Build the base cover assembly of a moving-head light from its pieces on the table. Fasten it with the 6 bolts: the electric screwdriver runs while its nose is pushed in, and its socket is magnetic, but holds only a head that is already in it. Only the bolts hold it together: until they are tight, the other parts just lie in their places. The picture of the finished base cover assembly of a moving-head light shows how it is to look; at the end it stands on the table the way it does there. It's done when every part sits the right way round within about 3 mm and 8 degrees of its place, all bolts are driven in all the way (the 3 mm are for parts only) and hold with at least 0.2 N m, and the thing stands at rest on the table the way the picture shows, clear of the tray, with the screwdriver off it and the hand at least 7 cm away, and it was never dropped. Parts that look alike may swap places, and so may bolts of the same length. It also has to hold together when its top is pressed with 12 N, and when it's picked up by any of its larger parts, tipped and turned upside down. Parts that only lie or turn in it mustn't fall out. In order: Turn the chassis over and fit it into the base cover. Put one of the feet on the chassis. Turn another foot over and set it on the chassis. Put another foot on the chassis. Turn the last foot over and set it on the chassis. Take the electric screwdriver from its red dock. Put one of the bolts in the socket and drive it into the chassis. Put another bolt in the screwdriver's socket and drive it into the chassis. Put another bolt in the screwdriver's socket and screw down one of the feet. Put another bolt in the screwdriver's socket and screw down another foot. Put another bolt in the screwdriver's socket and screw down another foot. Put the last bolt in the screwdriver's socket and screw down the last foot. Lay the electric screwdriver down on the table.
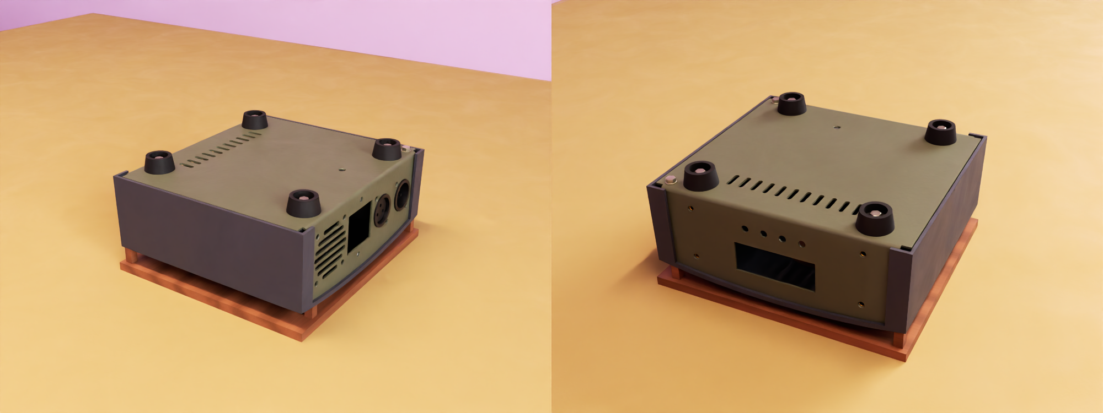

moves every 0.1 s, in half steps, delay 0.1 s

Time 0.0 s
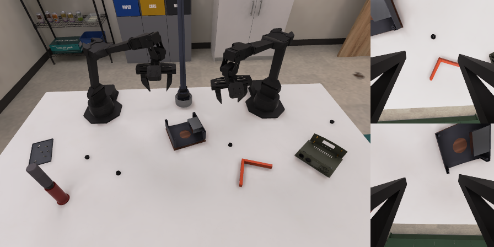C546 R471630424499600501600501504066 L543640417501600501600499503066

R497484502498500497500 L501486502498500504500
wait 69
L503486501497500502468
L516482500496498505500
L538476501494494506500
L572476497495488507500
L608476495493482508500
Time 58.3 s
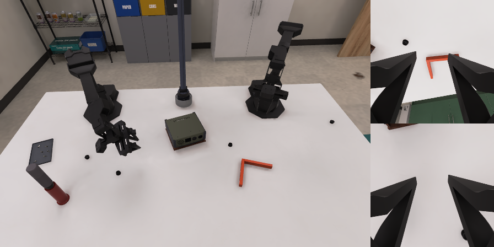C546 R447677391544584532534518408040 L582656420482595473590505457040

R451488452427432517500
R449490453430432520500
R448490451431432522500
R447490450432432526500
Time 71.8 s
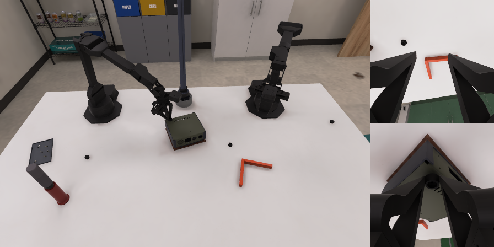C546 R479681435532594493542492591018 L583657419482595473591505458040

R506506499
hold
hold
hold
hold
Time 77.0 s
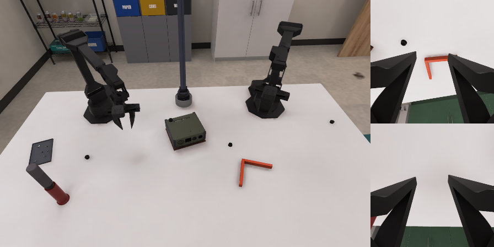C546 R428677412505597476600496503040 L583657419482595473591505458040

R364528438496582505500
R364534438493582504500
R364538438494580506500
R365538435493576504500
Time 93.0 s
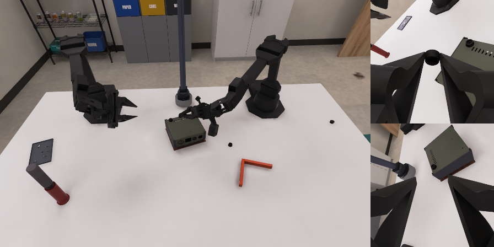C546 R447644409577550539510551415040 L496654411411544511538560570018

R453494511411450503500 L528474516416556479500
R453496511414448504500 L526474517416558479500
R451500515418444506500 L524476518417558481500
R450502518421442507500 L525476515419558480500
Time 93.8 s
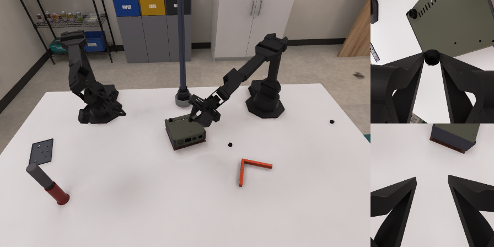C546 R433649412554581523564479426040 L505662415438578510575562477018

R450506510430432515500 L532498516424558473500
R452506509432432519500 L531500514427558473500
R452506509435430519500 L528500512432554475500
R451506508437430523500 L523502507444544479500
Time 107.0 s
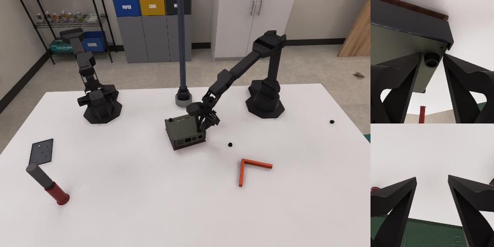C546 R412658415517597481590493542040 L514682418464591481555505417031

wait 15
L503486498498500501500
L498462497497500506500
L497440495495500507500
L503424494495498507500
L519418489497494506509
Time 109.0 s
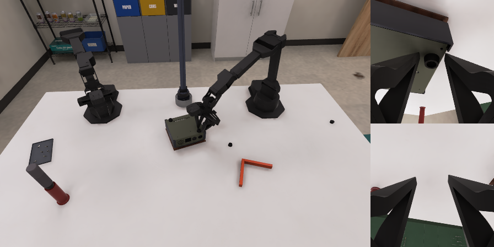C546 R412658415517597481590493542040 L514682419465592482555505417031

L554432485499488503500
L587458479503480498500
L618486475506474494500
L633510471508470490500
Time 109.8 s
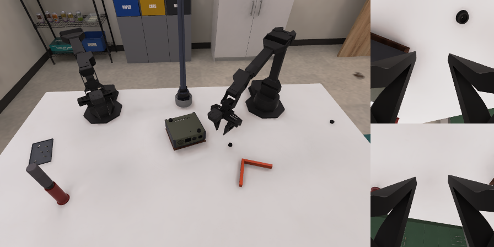C546 R412658415517597481590493542040 L540683413476596484571506430040

L558554485503486494500
L534546491
hold
L508514498
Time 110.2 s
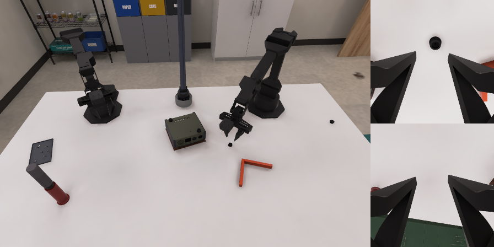C546 R412658415517597481590493542040 L551691411482597485578504437040

hold
hold
hold
hold
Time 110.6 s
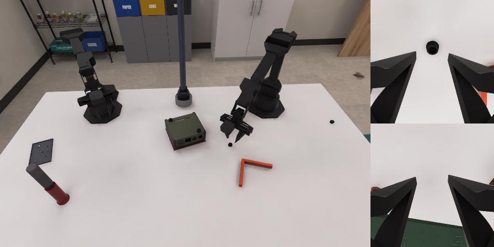C546 R412658415517597481590493542040 L552693410482597485578504437040

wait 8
L501504497
L501510497498498501500
L500518496
L500528496
L501532497
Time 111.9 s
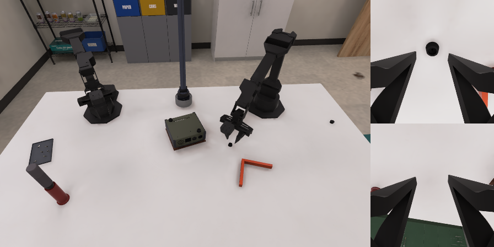C546 R412658415517597481590493542040 L552695410482597484578504438040

L501532497500498500500
L501526497
L501518497
hold
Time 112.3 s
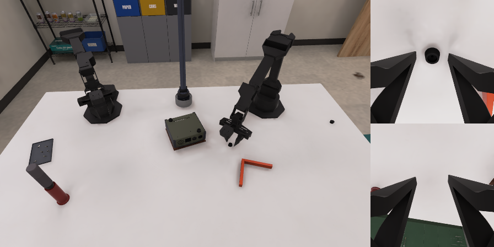C546 R412658415517597481590493542040 L552700410483597485578504438040

hold
hold
L500500500499498503495
hold
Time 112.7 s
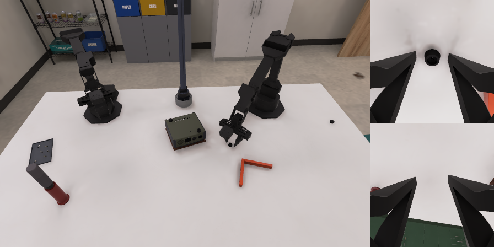C546 R412658415517597481590493542040 L552701410483597484578504438039

L502500499499498503495
hold
L501498497500500500495
hold
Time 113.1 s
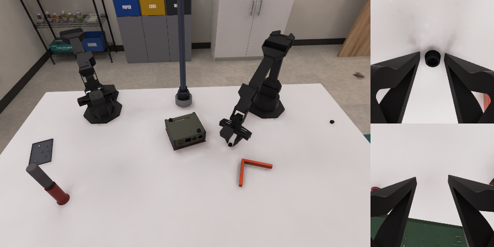C546 R412658415517597481590493542040 L552701410482597485579505439026

L499498498500500500495
hold
L499496498498500501495
hold
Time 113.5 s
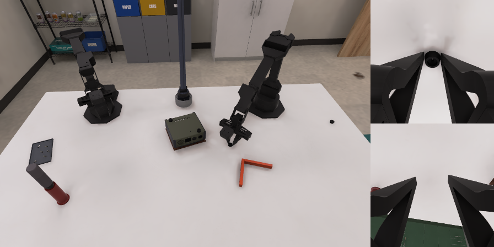C546 R412658415517597481590493542040 L552701410482597485579505439020

hold
hold
L499496498498500501495
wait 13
L498494497
L493474495497500502500
L485450495494502506500
L473426504494506506500
L453404514492512510500
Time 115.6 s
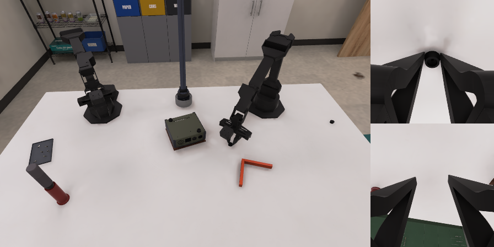C546 R412658415517597481590493542040 L552700411483598486579505438019

L429394532492520510500
L409392551493528508500
L393394567495534507500
L383398578495536507500
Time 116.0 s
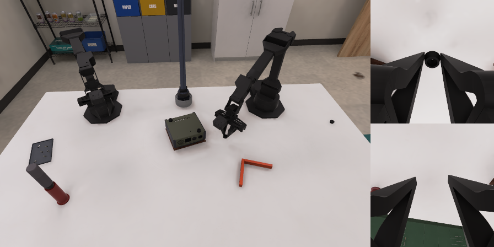C546 R412658415517597481590493542040 L543689417481597487572505431019

L382412583497538506500
L381426586499538505500
L380434588499540503500
L380442591499540503500
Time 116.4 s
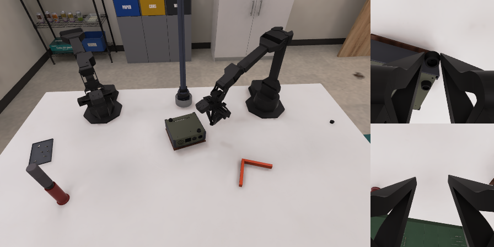C546 R412658415517597481590493542040 L526679429478597491557506418019

L381452590499540503500
L386458587499538503500
L407476571499530503500
L431494552499522503500
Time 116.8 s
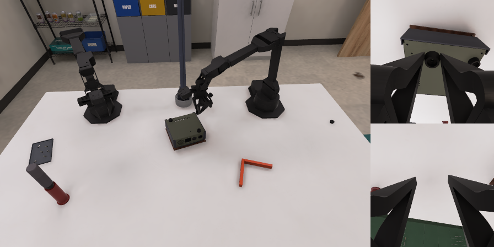C546 R412658415517597481590493542040 L509673442477597496539506408019

L460510530
L481518516499506503500
L490514506
L495510503
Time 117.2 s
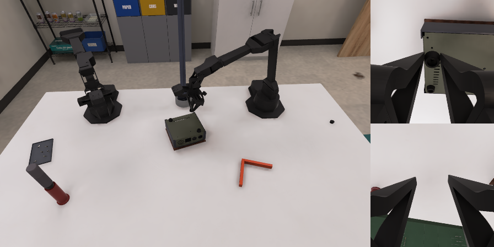C546 R412658415517597481590493542040 L504676447477597498533506406019

hold
hold
hold
hold
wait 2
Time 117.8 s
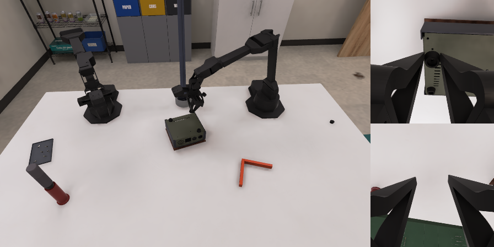C546 R412658415517597481590493542040 L503677447476597498533506406019

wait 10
L498498501
L498504501
L497512499
L499518498
L499520498
L501520497
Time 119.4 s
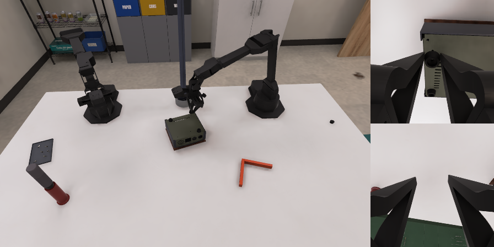C546 R412658415517597481590493542040 L503679447476597498533506406019

L501520495
L501516495
hold
hold
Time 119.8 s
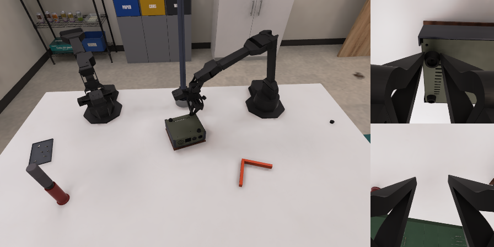C546 R412658415517597481590493542040 L504682447476597498532506406019

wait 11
L497498499
L496504500
L493508500
L494510501
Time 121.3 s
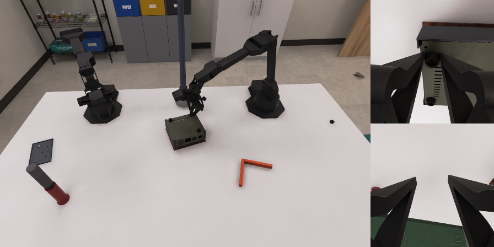C546 R412658415517597481590493542040 L504683447476597498532506406019

hold
hold
hold
hold
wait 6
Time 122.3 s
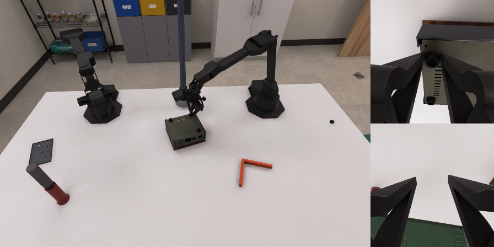C546 R412658415517597481590493542040 L503683447475597498533506406019

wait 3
L497510502502500499515
L497510502502500499512
hold
L500510493499500498500
hold
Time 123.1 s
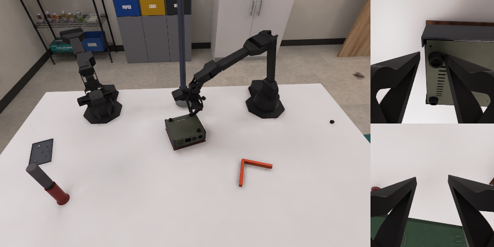C546 R412658415517597481590493542040 L503683448475597499532507406031

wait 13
L499494494498500501500
L494464494497500506500
L497440495496498509500
L504422495497494511500
L523412496498484508509
L555420495500466504500
L591440498503446498500
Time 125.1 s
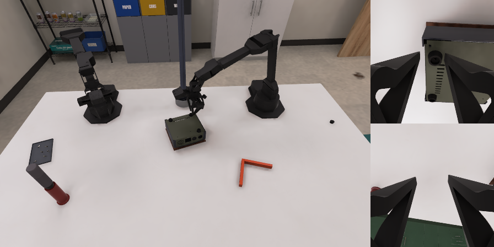C546 R412658415517597481590493542040 L504680448476597498535507406032

L626460501504430495500
L644470501506418494500
L654476502504414495500
L656480501503412494500
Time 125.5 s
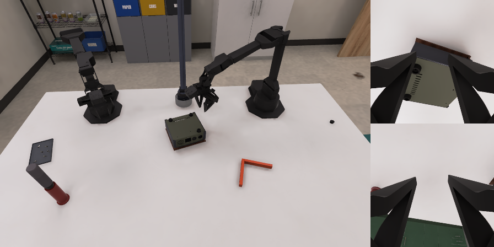C546 R412658415517597481590493542040 L520675449481598494564508424040

L657484499503412494500
L657488496502410492500
L657492496500410493500
L657498496500410493500
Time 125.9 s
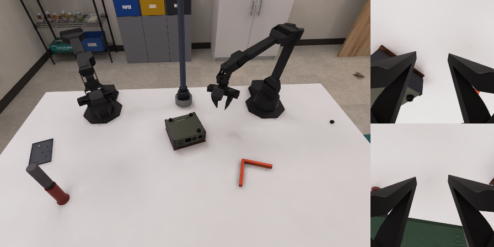C546 R412658415517597481590493542040 L543674449491599491593505463040

L656500494500410493500
L656502494500410493500
L656502494500410493500
L655504495499410491500
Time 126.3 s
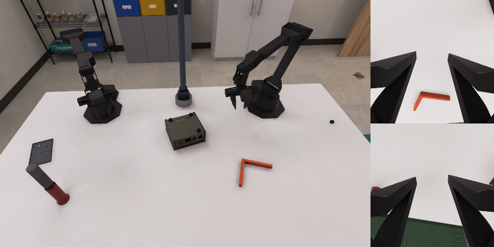C546 R412658415517597481590493542040 L567675449501600490599500511040

L653504496498410492500
L651506493497408490500
L649508489497408490500
L650510487494408490500
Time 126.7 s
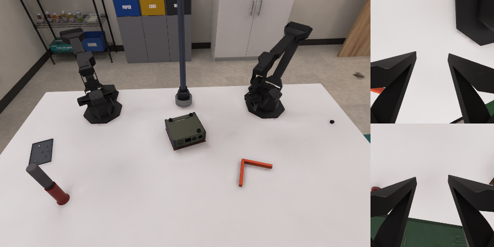C546 R412658415517597481590493542040 L590676448510599493583495556040

L652512490494408490500
L654512494493408488500
L657514496495408487500
L660514497495406484500
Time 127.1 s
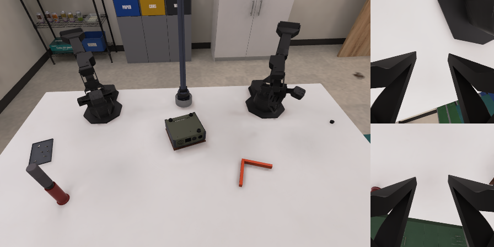C546 R412658415517597481590493542040 L613678446518598499547493588040

L666512495495406484500
L668510494495406484500
L669508496495406484500
L668508499495408484500
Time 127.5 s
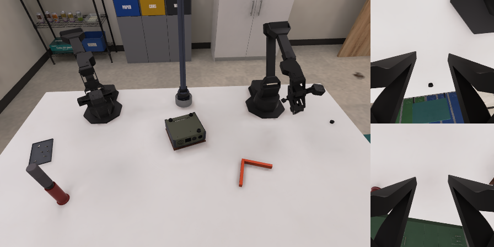C546 R412658415517597481590493542040 L637681445524597507500492600040

L667510504497408483500
L668512506499410482500
L668514506499410482500
L665516505500412484500
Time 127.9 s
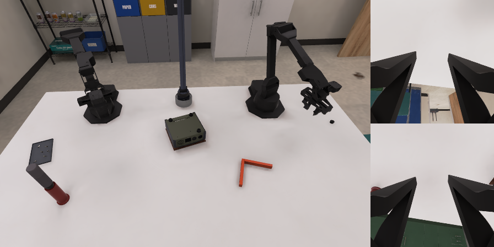C546 R412658415517597481590493542040 L662683446525595519451495587040

L661520506502414483500
L648526508503420485500
L626534510504432486500
L596538506500450488500
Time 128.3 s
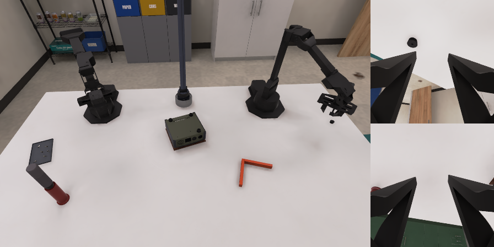C546 R412658415517597481590493542040 L685687446521593531417500556040

L562536503500470493500
L538528498
hold
hold
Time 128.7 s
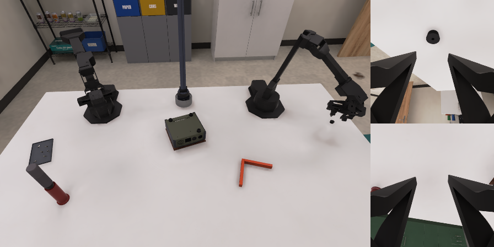C546 R412658415517597481590493542040 L696694448517592536407502537040

L514496496
hold
hold
hold
hold
